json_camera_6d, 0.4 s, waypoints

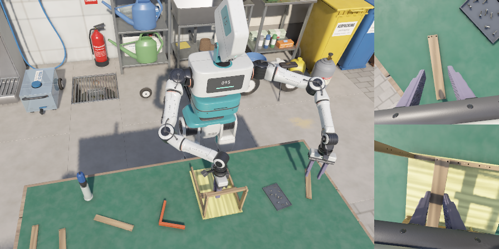R 155 359 1520, -2 75 66, -21 -65 73, 29. L 701 283 1617, -9 81 58, -97 -21 14, 54. Base. Camera 1395, 4 -70 -71
{"right": {"position": [0.155, 0.359, 1.520], "rotation": [-0.976, 0.127, -0.175, -0.215, -0.645, 0.733], "gripper": 0.029}, "left": {"position": [0.701, 0.283, 1.617], "rotation": [-0.231, 0.546, -0.805, -0.969, -0.205, 0.138], "gripper": 0.054}, "base": [0.000, 0.000, 0.000]}

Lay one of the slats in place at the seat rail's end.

{"right": {"position": [0.154, 0.365, 1.525], "rotation": [-0.976, 0.126, -0.176, -0.215, -0.651, 0.728], "gripper": 0.025}, "left": {"position": [0.701, 0.283, 1.617], "rotation": [-0.231, 0.546, -0.806, -0.969, -0.206, 0.138], "gripper": 0.054}, "base": [0.000, 0.000, 0.000]}
